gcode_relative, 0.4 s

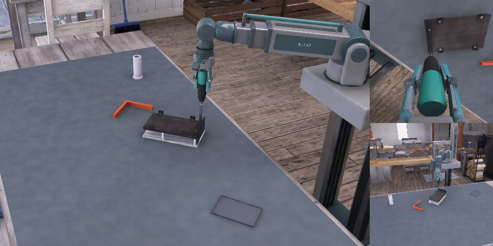R 522 -248 220, 2 0 -100, 71 -70 2, 34. Base. Camera 1311 1209 1097, -37 -76 -54, -90 43 2

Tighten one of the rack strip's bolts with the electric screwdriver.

G91 G1 X2.1 Y-3.0 Z-0.8 A0.0 B0.0 C0.0 S0.0
